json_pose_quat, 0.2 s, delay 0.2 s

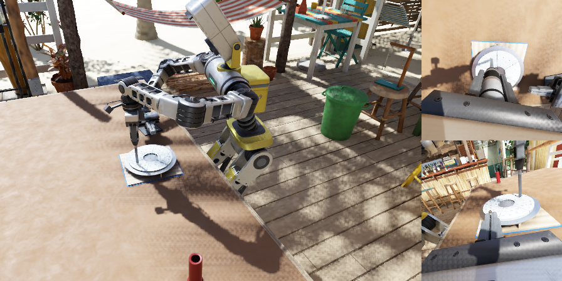R 379 -33 80, -15 98 -12, 99 15 0, 2. L 468 141 180, 0 0 -100, -9 -100 0, 33. Base. Camera 498 1232 873, -25 -79 -55, -96 28 4
{"right": {"position": [0.379, -0.033, 0.080], "rotation": [0.501, -0.489, -0.567, -0.433], "gripper": 0.002}, "left": {"position": [0.468, 0.141, 0.180], "rotation": [0.002, -0.999, 0.046, -0.002], "gripper": 0.033}, "base": [0.000, 0.000, 0.000]}

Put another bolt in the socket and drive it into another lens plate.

{"right": {"position": [0.379, -0.034, 0.080], "gripper": 0.000}, "left": {"position": [0.443, 0.103, 0.207], "rotation": [0.002, -0.999, -0.054, 0.002], "gripper": 0.023}}
